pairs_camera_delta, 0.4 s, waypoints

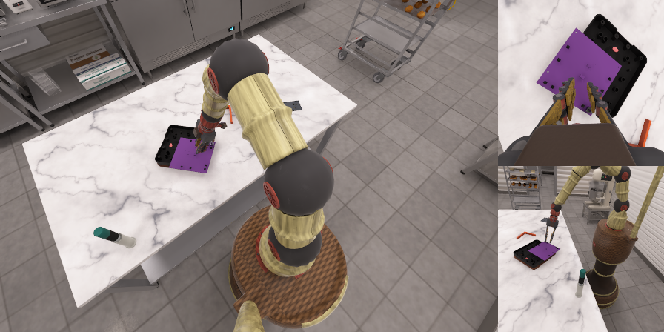R -240 -92 1025, -38 40 84, -45 -87 21, 26. Base. Camera 984, 0 -48 -88

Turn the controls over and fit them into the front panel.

position x=+25 y=+4 z=-2 rotation rx=-9.5 ry=+0.2 rz=+24.7 | base forward=+0 left=+0 turn_left=+0.0
